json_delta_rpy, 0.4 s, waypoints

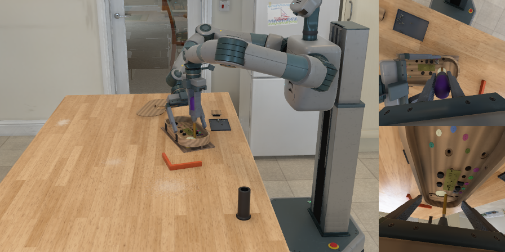R 581 76 828, -24 67 -70, -94 -34 0, 128. L 561 93 900, -3 -1 -100, -50 87 0, 34. Base. Camera 646 1947 1562, -3 -93 -36, -100 4 -1

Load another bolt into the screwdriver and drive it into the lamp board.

{"right": {"position": {"x": 0.2, "y": 0.0, "z": -0.2}}, "left": {"position": {"x": 0.1, "y": -0.3, "z": 2.9}, "rotation": {"roll": -0.1, "pitch": -0.2, "yaw": -0.1}, "grip": 0.19}}
